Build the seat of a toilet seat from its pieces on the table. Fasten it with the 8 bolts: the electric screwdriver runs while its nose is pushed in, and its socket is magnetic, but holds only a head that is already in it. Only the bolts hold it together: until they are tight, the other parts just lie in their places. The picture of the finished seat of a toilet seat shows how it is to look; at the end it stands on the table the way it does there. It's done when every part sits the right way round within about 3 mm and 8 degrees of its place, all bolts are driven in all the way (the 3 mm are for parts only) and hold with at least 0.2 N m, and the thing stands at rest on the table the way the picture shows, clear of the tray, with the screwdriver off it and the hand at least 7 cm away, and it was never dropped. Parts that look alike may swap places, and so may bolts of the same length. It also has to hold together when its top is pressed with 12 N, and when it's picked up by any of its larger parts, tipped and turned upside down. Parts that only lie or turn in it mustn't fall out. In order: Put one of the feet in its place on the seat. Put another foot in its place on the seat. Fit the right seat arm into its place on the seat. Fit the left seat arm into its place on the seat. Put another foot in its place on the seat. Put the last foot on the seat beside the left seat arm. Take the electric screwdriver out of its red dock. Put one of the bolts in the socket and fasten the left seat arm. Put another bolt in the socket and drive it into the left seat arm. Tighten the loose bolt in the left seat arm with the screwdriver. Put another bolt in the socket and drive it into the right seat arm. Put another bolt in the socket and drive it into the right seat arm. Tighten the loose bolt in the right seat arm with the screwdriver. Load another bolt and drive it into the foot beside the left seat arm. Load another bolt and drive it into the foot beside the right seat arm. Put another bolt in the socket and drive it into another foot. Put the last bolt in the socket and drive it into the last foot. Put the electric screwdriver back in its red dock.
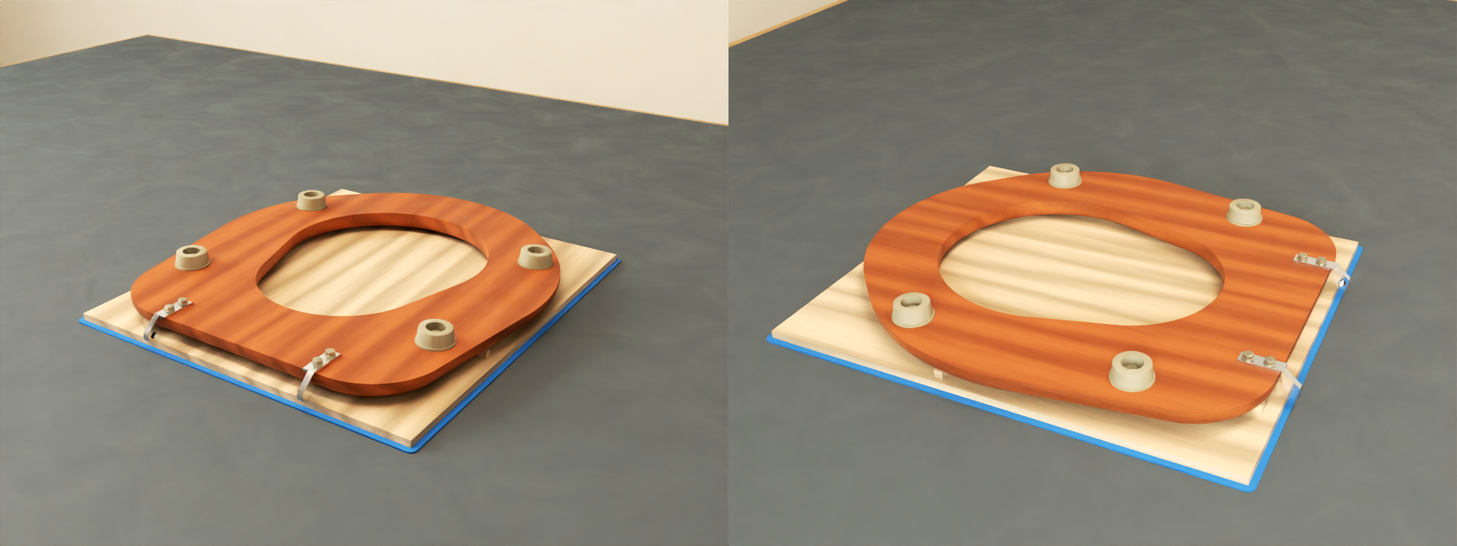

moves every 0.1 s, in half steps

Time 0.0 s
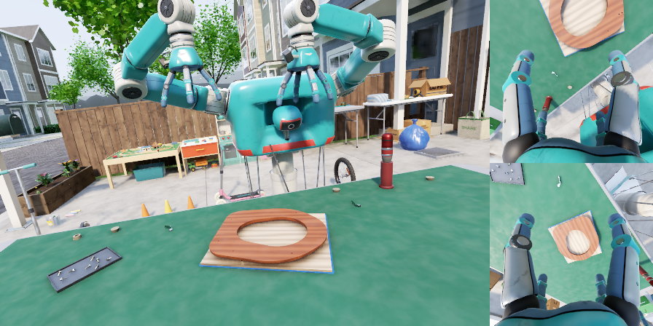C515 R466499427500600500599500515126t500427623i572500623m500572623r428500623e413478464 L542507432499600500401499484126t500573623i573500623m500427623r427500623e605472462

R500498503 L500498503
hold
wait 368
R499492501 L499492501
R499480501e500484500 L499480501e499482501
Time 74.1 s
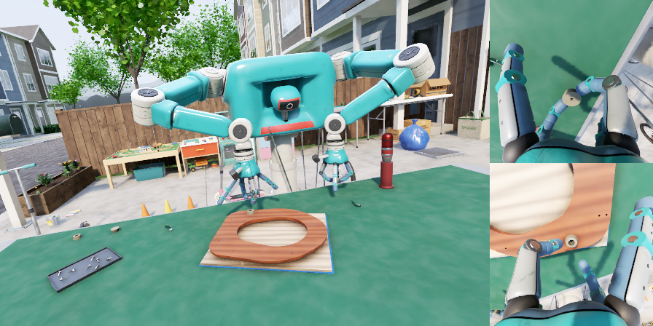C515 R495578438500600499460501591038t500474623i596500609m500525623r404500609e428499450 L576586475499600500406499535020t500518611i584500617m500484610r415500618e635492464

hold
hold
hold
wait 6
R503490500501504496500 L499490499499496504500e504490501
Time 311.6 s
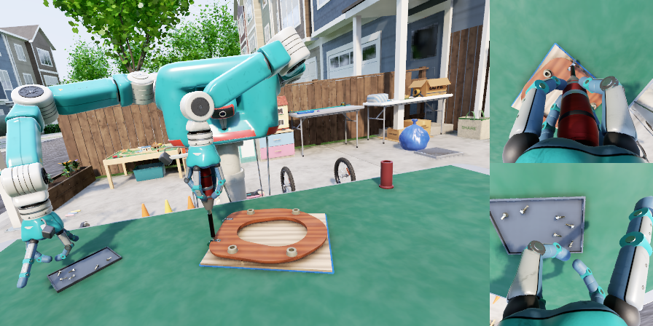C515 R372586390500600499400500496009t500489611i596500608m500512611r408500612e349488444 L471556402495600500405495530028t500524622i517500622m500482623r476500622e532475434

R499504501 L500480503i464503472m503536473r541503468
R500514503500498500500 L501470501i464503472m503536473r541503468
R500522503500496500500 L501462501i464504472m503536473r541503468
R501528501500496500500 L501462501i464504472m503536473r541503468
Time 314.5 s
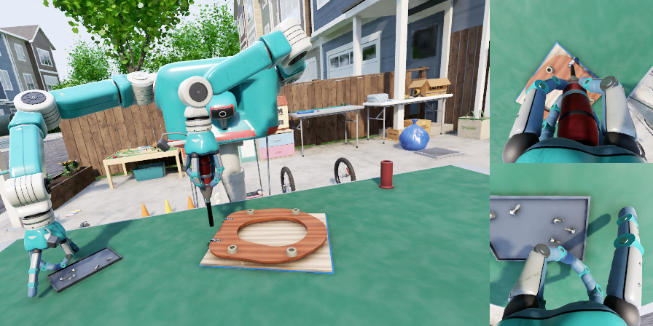C515 R372590390500600500400500493000t500496611i583500618m500506611r418500619e350492443 L471549402495600500405495530028t500524622i517500622m500482623r476500622e533470434

R499462501r504500502 Li464504472m502536473r541503468
R499474501i498500501r504500502 Li464504472m502536473r541503468
R501482501i498500501 Li464504472m502536473r541503468
Rr503500501 Li464504472m502536473r541503468
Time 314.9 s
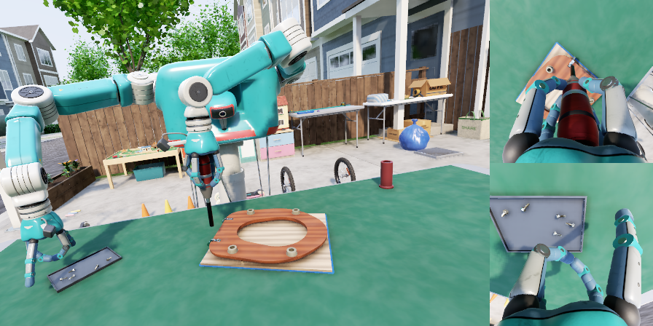C515 R372585390500600500400500493000t500496611i580500620m500506611r422500621e348489445 L471549402495600500405495530028t500524622i517500622m500482623r476500622e533470434

Ri498500501 Li464504472m502536473r541503468
Li464504472m502536473r541503468
Li464504472m502536473r541503468
Ri499500500 Li464504472m502536473r541503468
Li464504472m502536473r541503468
Ri498500500 Li464504472m502536473r541503468
Ri498500501m500492494 Li464504472m502536473r541503468
L500494503500498500500i464504472m502536473r541503468
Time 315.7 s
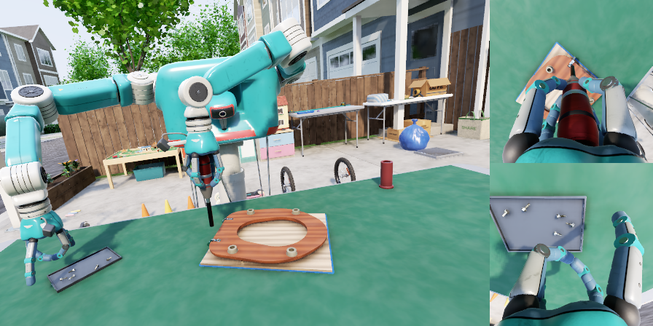C515 R372585390500600500400500493000t500496611i576500621m500506611r424500622e348488445 L471549402495600500405495530028t500524622i517500622m500482623r476500622e533470434

R506488503500504497500 L501492501501490501500i464504472m502536473r541503468
R513480504501512493500 L500490500503480506500i464504472m502536473r541503468
R524468506505522489500 L503488500503464511500i464504472m502536473r541503468
R539460512507532484500 L506484500505448515500i464504472m502536473r541503468
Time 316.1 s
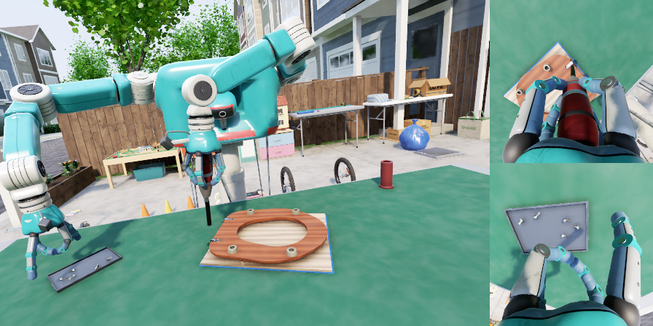C515 R376580391507600502400507506000t500496611i576500622m500506611r424500622e348487445 L472548402489599501401489509028t500524622i517500622m500482623r476500622e536470434

R553458514509542478500 L508480500509434520500i464504472m502536473r541503468
R564458516513548477500 L508478500515424522500i464504472m502536473r541503468
R573458519516548477500 L507476498519418523500i464504472m502536473r541503468e542484501
R577462520518548475500e500488500 L507474498522418523500i464504472m502536473r541503468
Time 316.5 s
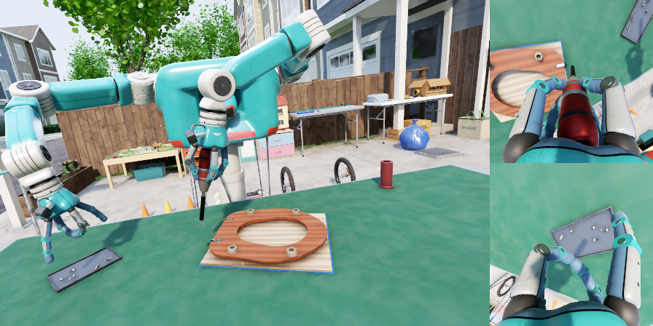C515 R389573394523597506409519537000t500496611i576500622m500506611r424500622e346485447 L473544401474596502412477458028t500524622i517500622m500482623r476500622e545467434

R580466523520548475500 L508472500526420522500i464504472m502536473r541503468
R580470523523546478500 L508474500529422522500i464504472m502536473r541503468
R581478524526544478500 L508480500535424522500i464504472m502536473r541503468
R583478523526544478500 L508476497537424521500i464504472m502536473r541503468
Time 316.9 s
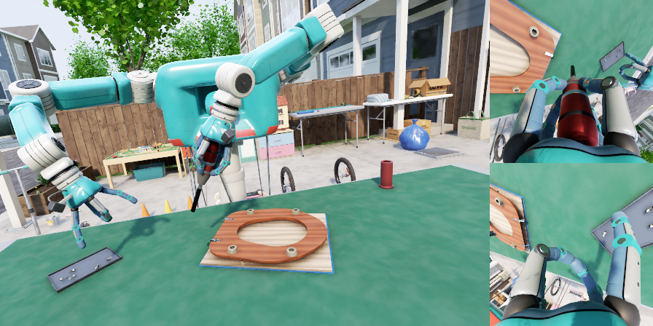C515 R410566400544589511436523573000t500496611i576500622m500506611r424500622e347484445 L474539400455589502463483409028t500524622i517500622m500482623r476500622e554465434

R583482523529544478500 L508476500540426521500i464504472m502536473r541503468
R580486523533542479500 L508474500543428521500i464504472m502536473r541503468
R579494522532538481500 L508474500547430523500i464504472m502536473r541503468
R573504519531534482500e519522482 L506476500549434521500i464504472m502536473r541503468
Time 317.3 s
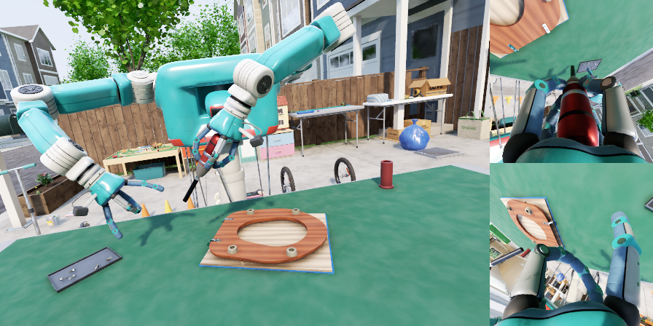C515 R428565404561578515464511593000t500496611i576500622m500506611r424500622e350488443 L475534400439579502517516403028t500524622i518500622m500482623r476500622e562465436

R563510518526528486500 L499482504546442518500i464504472m502536473r541503468
R549512515518520490500 L492490509542450517500i464504472m502536473r541503468
R532510513511510494500 L481504515532464513500i464504472m502536473r541503468
R517508505506504497500 L472514518520478508500i464504472m502536473r541503468
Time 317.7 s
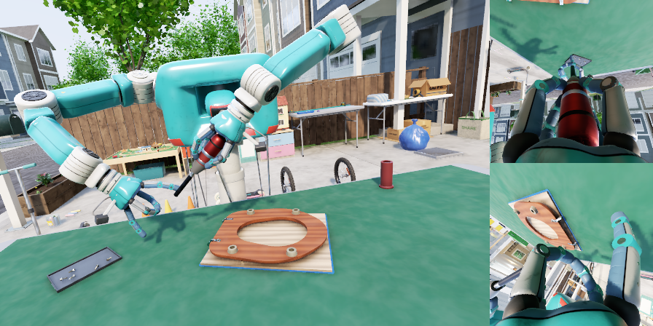C515 R438567407568571516477500597000t500496611i576500622m500506611r424500622e354492440 L472534401430571502543544422028t500524622i517500622m500482623r476500622e566466436

R507504501501502499500 L470518521510490504500i464504472m502536473r541503468
L471518519i464504472m502536473r541503468
Rt500504497 L481512515i464504472m502536473r541503468
L490504510i464504472m502536473r541503468
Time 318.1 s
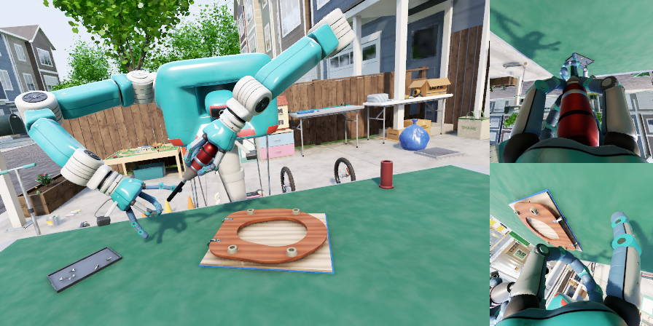C515 R438568406569571516477500597000t500496611i576500622m500506611r424500622e354493439 L467538404429570502545547424028t500524622i517500622m500482623r476500622e562468435

Li464504472m502536473r541503468
Li464504472m502536473r541503468
Li464504472m502536473r541503468
Li464504472m502536473r541503468
Li464504472m502536473r541504468
R500496503 Li464504472m502536473r541504468
Li464504472m502536473r541504468
Li464504472m502536473r541504468
Li464504472m502536473r541504468
Li464504472m502536473r541504468
Li464504472m502536473r541504468
Li464504472m502536473r541504468
Li464504472m502536473r541504468
Li464504472m502536473r541504468
Li464504472m502536473r541504468
Li464504472m502536473r541504468
L499496501497500500500i464504472m502536473r541504468
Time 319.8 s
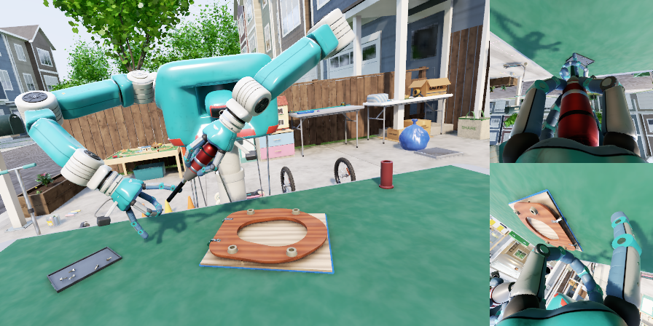C515 R438568407568571516477500597000t500496611i576500622m500506611r424500622e354493440 L466538405429571502545547424028t500524622i517500622m500482623r476500622e561468435

L496500504494504500500i464504472m502536473r541504468
L492506506489510500500i464504472m502536473r541504468
L488510507483516501500i464504472m502536473r541504468
L486512509482518502500i464504472m502536473r541504468
